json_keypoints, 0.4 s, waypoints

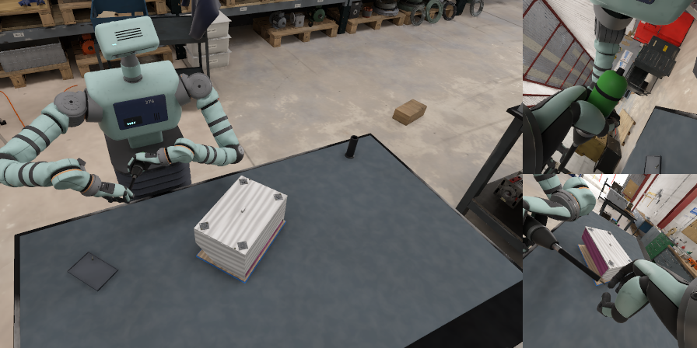R 469 -151 296, -19 9 -98, 36 93 2, 4, tips 15 28 90, 15 52 91, 6 36 62. L 309 -95 259, 4 -66 -75, 31 72 -62, 0, tips 12 -34 103, 17 -39 104, 4 -37 101. Base. Camera 1314 -112 1151, -64 34 -69, 42 90 5
{"right": {"points": [491.4, -161.6, 413.4, 464.8, -162.1, 295.8, 473.5, -139.8, 296.1], "thumb": [15.0, 27.5, 90.0], "index": [14.9, 52.0, 91.2], "middle": [5.6, 36.2, 61.7]}, "left": {"points": [303.7, -15.5, 348.7, 311.8, -87.4, 252.5, 305.5, -101.8, 264.8], "thumb": [12.5, -34.2, 102.6], "index": [17.4, -39.2, 103.5], "middle": [3.9, -37.2, 101.3]}, "base": [0.0, 0.0, 0.000]}

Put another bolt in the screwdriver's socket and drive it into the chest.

{"right": {"points": [491.6, -161.3, 413.3, 465.0, -161.8, 295.7, 473.7, -139.6, 296.1], "thumb": [15.1, 28.3, 89.9], "index": [14.8, 52.0, 91.1], "middle": [5.6, 36.2, 61.9]}, "left": {"points": [382.7, 39.4, 376.5, 372.6, -39.6, 286.2, 373.5, -53.5, 300.5], "thumb": [17.6, -53.2, 94.7], "index": [15.5, -20.3, 92.3], "middle": [4.0, -36.1, 100.7]}, "base": [0.0, -0.1, 0.000]}
